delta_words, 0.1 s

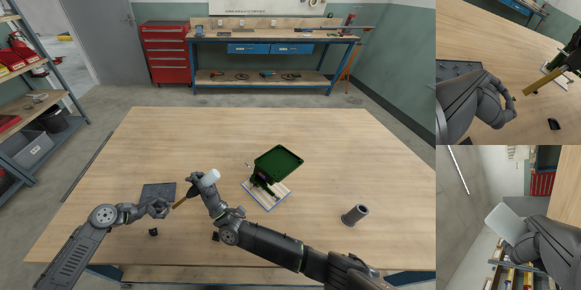R -75 427 303, -70 -71 3, -6 10 99, 0, tips 15 44 98, 17 46 104, 4 38 100, -10 44 104, -24 63 92. L -172 596 272, 86 47 -20, -7 -27 -96, 0, tips 15 -34 90, 16 -46 91, 5 -37 54, -9 -36 48, -18 -35 44. Base. Camera 675, 0 69 72, 100 0 0

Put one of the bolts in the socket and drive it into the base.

R left 6 down 5 near 1 tipaway 0t508528476i499473484m500499499r500499500l501500500 L right 1 up 1t500497499i501504498m500500500l500500500
